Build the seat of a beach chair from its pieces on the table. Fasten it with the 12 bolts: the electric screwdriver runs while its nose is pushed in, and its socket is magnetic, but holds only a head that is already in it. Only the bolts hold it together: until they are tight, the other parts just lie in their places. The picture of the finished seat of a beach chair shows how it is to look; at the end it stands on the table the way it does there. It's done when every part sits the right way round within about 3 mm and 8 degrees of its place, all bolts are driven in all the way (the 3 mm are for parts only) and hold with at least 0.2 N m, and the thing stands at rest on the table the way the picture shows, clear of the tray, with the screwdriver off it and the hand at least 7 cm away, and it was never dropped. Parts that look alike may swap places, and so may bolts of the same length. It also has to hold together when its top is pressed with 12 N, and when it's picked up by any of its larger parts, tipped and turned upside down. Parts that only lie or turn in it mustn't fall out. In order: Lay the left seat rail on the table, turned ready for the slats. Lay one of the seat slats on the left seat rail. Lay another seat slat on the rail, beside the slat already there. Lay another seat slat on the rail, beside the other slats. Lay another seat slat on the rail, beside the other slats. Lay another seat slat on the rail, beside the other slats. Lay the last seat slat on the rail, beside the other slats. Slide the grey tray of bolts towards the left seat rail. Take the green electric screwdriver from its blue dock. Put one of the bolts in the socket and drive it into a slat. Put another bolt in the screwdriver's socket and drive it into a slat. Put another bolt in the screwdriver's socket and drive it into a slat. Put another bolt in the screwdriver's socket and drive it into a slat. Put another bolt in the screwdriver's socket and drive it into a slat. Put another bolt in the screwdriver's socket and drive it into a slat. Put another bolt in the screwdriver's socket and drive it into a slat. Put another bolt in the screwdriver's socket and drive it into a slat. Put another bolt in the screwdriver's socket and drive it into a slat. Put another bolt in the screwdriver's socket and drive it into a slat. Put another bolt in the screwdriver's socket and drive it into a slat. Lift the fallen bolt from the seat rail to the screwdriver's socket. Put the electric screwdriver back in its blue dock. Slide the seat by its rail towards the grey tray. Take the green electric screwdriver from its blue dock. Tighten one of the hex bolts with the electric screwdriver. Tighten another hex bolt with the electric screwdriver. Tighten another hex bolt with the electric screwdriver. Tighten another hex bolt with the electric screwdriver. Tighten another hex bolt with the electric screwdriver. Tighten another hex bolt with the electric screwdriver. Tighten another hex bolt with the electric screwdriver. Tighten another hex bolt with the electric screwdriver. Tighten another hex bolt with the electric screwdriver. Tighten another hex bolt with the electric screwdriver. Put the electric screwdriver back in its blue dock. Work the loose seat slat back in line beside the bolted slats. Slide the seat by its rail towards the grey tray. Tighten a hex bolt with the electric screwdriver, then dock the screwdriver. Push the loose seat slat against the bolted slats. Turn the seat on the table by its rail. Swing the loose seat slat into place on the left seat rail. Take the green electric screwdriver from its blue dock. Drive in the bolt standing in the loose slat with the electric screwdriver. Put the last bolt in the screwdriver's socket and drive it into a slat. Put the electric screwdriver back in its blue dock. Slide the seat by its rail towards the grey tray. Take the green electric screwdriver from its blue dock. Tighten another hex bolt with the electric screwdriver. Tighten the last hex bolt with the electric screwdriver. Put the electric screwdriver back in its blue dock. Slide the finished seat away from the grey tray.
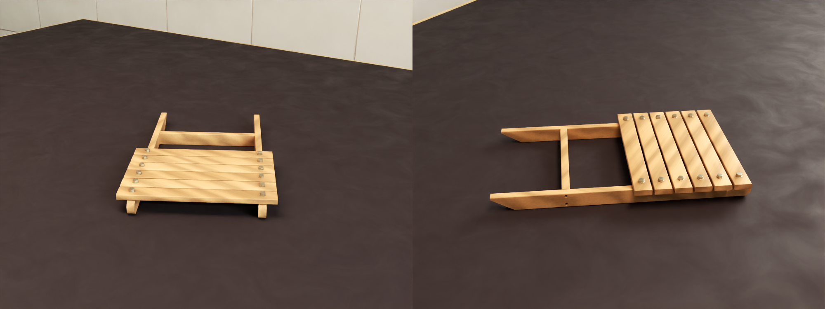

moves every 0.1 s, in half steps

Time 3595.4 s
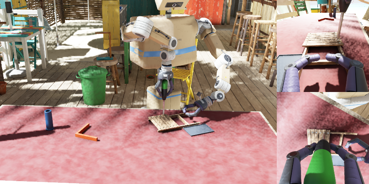C522 R540668653495600499593505535028t500478646i500522646e507567630 L570698646412534467465500594012t500515630i500486630e640637715

hold
hold
hold
hold
hold
hold
hold
hold
hold
hold
hold
hold
hold
hold
hold
hold
hold
hold
hold
hold
hold
hold
hold
hold
hold
hold
hold
hold
hold
hold
hold
hold
hold
hold
hold
hold
hold
hold
hold
hold
hold
hold
hold
hold
hold
hold
hold
hold
hold
hold
hold
hold
hold
hold
hold
hold
hold
hold
hold
hold
hold
hold
hold
Rt500527488
hold
hold
hold
hold
hold
hold
hold
hold
hold
hold
hold
hold
hold
hold
hold
hold
hold
hold
hold
hold
hold
hold
hold
hold
hold
hold
hold
hold
hold
hold
hold
hold
hold
hold
hold
hold
hold
Ri500460477
hold
hold
hold
hold
hold
hold
hold
hold
hold
hold
hold
hold
hold
hold
hold
hold
hold
hold
hold
hold
hold
hold
hold
hold
hold
hold
hold
hold
hold
Ri500460478
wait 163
Rt500527487
hold
hold
hold
hold
hold
hold
hold
hold
hold
hold
hold
hold
hold
hold
hold
hold
hold
hold
hold
hold
hold
hold
hold
hold
hold
hold
R500496500
R500498500
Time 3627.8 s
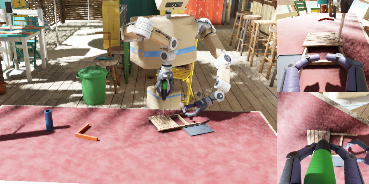C522 R540669653495600499593505535028t500478646i500523646e508568630 L570698646412534467465500594012t500515630i500486630e640637715

R500498500
R498498501
hold
R499496503
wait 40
R499498503
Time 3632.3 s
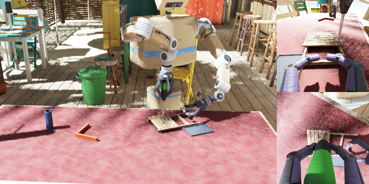C522 R540669653495600499593505535028t500478646i500523646e508568630 L570698646412534467465500594012t500515630i500486630e640637715

hold
R498500504
R498500504
R500500504
R500500504i500460479
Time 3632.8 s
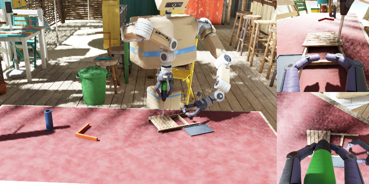C522 R540670653495600499593505535028t500478646i500523646e508569630 L570698646412534467465500594012t500515630i500486630e640637715

R499502503
hold
R499504503t500527488
R499504503
R499506503
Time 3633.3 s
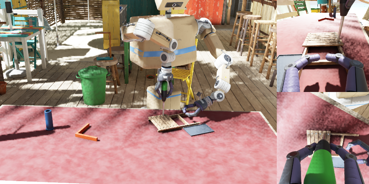C522 R540671653495600499593506535028t500478646i500523646e508570630 L570698646412534467465500594012t500515630i500486630e640637715

R499506503
hold
hold
hold
hold
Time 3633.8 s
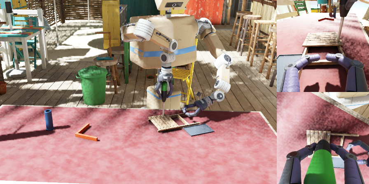C522 R540672653495600498593506535028t500478646i500523646e508570630 L570698646412534467465500594012t500515630i500486630e640637715

R499502503
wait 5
R499500503
R499498503
R499496503
R499494503
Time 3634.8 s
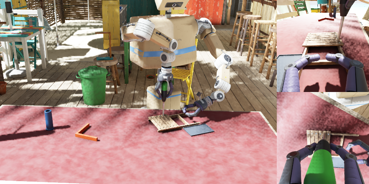C522 R540671653495600499593506535028t500478646i500523646e508570630 L570698646412534467465500594012t500515630i500486630e640637715

hold
hold
Ri500460478
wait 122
R499496503
hold
R496496493508500498500
R489496476520500491500
R481498463531500486500
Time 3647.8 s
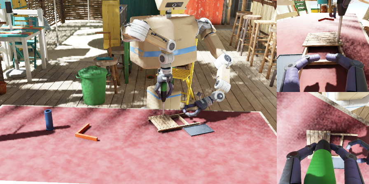C522 R538671650498600508594499535028t500478646i500523646e502571628 L571698646412534467465500594012t500515630i500486630e640637715

R478502457535500484500e398520483
R478506457535500484500
R480508461534500483500t500526488
R484506468527500487500
R493498483514500492500
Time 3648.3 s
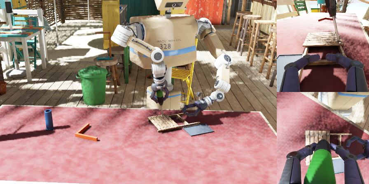C522 R533673641511593536592477532028t500478646i500523646e481577625 L570698645412534467465500594012t500515630i500486630e640637715

R499488498
R500480504
R504472502495500503500
R511464496490500506500
R529464483480500509500
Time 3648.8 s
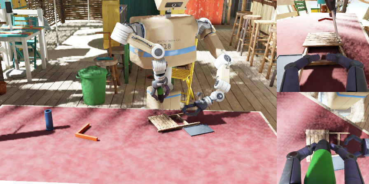C522 R535668639509594532592480533028t500478646i500523646e480574626 L570698645412534467465500594012t500515630i500486630e640637715

R553472464467500515500
R568484454460500519500e617464515
R572488453460500519500
R566490455465500516500
R556494461477500509500
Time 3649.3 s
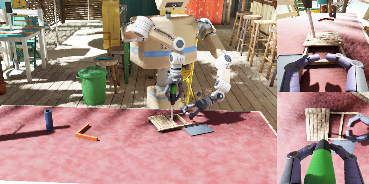C522 R551665627495600502593504535028t500478646i500523646e506567630 L570698645412534467465500594012t500515630i500486630e640637715

R540502470
R523512480496500500500
R508514491
R503506498
L499496503
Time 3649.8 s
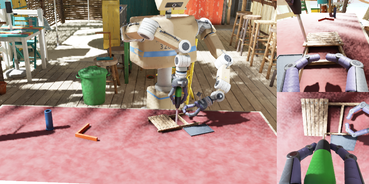C522 R556668623494600499593506535028t500478646i500523646e514569632 L570698645412534467465500594012t500515630i500486630e640637715

hold
hold
hold
hold
hold
hold
hold
hold
hold
hold
hold
hold
hold
hold
hold
hold
hold
hold
hold
hold
hold
hold
hold
hold
hold
hold
hold
hold
hold
hold
hold
hold
hold
hold
hold
hold
hold
hold
hold
hold
hold
hold
hold
hold
hold
hold
hold
hold
hold
hold
hold
hold
hold
hold
hold
Ri500459477
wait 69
R499500503
R500502504
R502502503
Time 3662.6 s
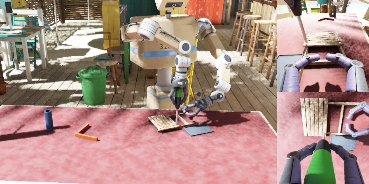C522 R556669623494600499593506535028t500478646i500523646e514570632 L570698645412534467465500594012t500515630i500486630e640637715

R501498502
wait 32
Rt500526489
hold
hold
hold
hold
hold
hold
hold
hold
hold
hold
hold
hold
hold
R499496503
R499498503
R501498502
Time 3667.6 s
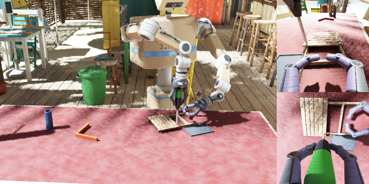C522 R556669623494600499593506535028t500478646i500523646e514571632 L570698645412534467465500594012t500515630i500486630e640637715

R501498502
R499500503
R499500503
R499500503
R499500503
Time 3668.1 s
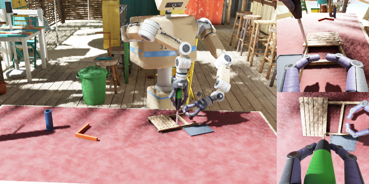C522 R557670623494600499593506535028t500478646i500523646e515571632 L570698645412534467465500594012t500515630i500486630e640637715

R499502503
hold
R498504501
R498506501
hold
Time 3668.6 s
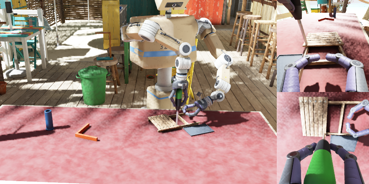C522 R557671623494600499593506535028t500478646i500523646e515572632 L570698646412534467465500594012t500515630i500486630e640637715

R499504503t500526488
hold
hold
hold
hold
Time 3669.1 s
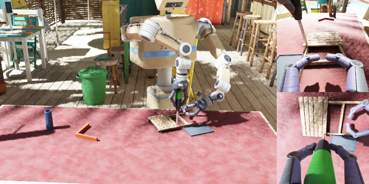C522 R557671623494600499593506535028t500478646i500523646e515572632 L570698646412534467465500594012t500515630i500486630e640637715

hold
R498504504
hold
hold
R498504501
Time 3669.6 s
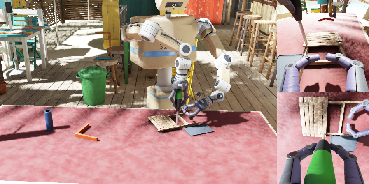C522 R557671623494600499593506535028t500478646i500523646e515572632 L570698645412534467465500594012t500515630i500486630e640637715

hold
hold
R498502504
hold
hold
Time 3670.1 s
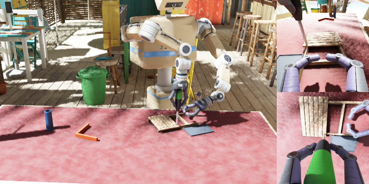C522 R557672623494600499593506536028t500478646i500523646e515572632 L570698645412534467465500594012t500515630i500486630e640637715

hold
hold
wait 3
R499500503
R499498503
R499496503
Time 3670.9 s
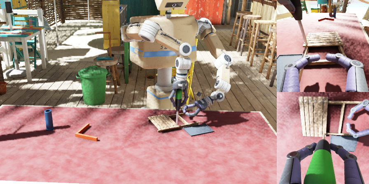C522 R557671623494600499593506535028t500478646i500523646e515572632 L570698645412534467465500594012t500515630i500486630e640637715

R499496503
hold
R499498503
hold
hold
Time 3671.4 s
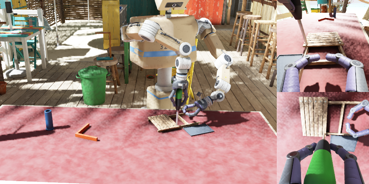C522 R557671623494600499593506535028t500478646i500523646e515572632 L570698645412534467465500594012t500515630i500486630e640637715

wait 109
Rt500526489
hold
hold
hold
hold
hold
hold
hold
hold
hold
hold
hold
hold
hold
hold
hold
hold
R498496501
R489496504496500493500
R472498512491500480500
R457500518486500469500e402494471
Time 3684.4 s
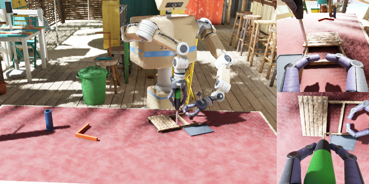C522 R555671623500600496594501535028t500478646i500523646e509571629 L571698645412534467465500594012t500515630i500486630e640637715

R454502520484500465500 Le495498496
R455506522484500465500
R456510523486500464500
R465508520489500469500
R482498513e443530498
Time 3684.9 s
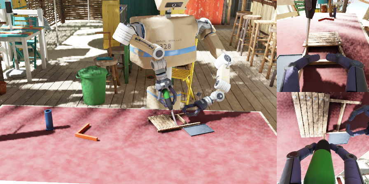C522 R544673628531594483590477537028t500478646i500522646e481576625 L570698645412534467465500594012t500515630i500486630e640637715

R497488506498500497500
R502480503
R502472503502500503500
R502456503507498512500
R503442501511498524500
